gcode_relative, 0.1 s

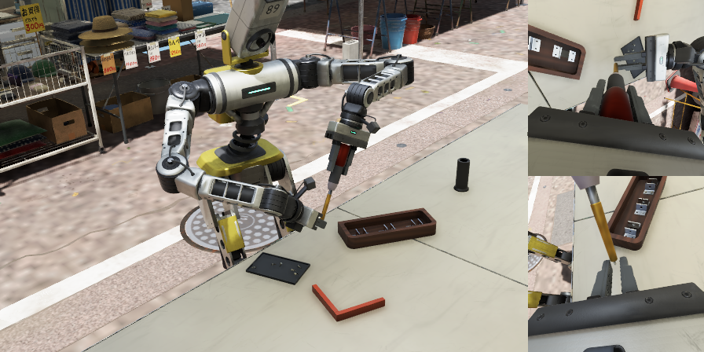R 481 -35 96, -19 75 -63, 97 25 1, 14. L 457 46 227, 15 -47 -87, -17 -88 44, 35. Base. Camera 1668 -807 930, -80 41 -43, 48 87 -6

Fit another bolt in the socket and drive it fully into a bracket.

T2 G91 G1 X0.0 Y0.0 Z0.0 A0.0 B0.0 C0.0 S24.6
